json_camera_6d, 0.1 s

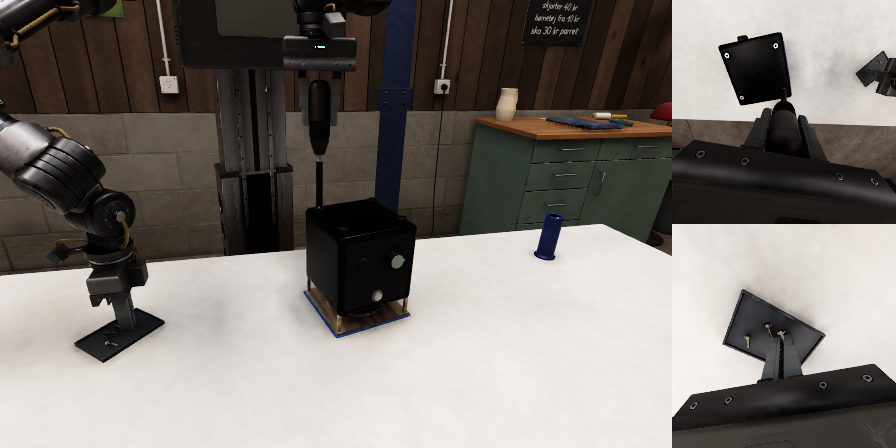R -364 171 671, -2 92 40, -22 -39 89, 3. L -27 -177 641, -2 92 39, -100 0 -5, 35. Base. Camera 447, 2 -92 -40
{"right": {"position": [-0.364, 0.171, 0.671], "rotation": [-0.974, 0.072, -0.214, -0.225, -0.393, 0.891], "gripper": 0.003}, "left": {"position": [-0.027, -0.177, 0.641], "rotation": [0.041, 0.392, -0.919, -0.999, -0.003, -0.045], "gripper": 0.035}, "base": [0.000, 0.000, 0.000]}

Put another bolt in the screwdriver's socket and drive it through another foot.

{"right": {"position": [-0.364, 0.171, 0.671], "rotation": [-0.974, 0.073, -0.213, -0.224, -0.392, 0.892], "gripper": 0.000}, "left": {"position": [-0.027, -0.173, 0.642], "rotation": [0.041, 0.392, -0.919, -0.999, -0.003, -0.046], "gripper": 0.000}, "base": [0.000, 0.000, 0.000]}
